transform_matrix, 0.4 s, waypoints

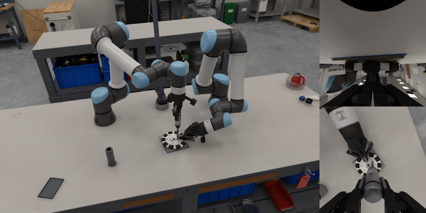R 428 3 229, -1 0 -100, 87 -50 0, 33. L 403 41 46, -19 -88 -43, 98 -21 0, 0. Camera 1388 -264 958, -82 14 -56, 20 98 -4
right matrix: 0.502 0.865 -0.006 0.428 0.865 -0.502 -0.002 0.003 -0.005 -0.004 -1.000 0.229; gripper: 0.033
left matrix: 0.088 0.979 -0.186 0.403 0.424 -0.206 -0.882 0.041 -0.901 -0.001 -0.433 0.046; gripper: 0.000

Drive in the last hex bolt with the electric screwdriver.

right matrix: 0.502 0.865 -0.004 0.431 0.865 -0.502 -0.002 0.008 -0.004 -0.003 -1.000 0.217; gripper: 0.000
left matrix: 0.092 0.978 -0.186 0.402 0.442 -0.207 -0.873 0.043 -0.892 -0.002 -0.452 0.041
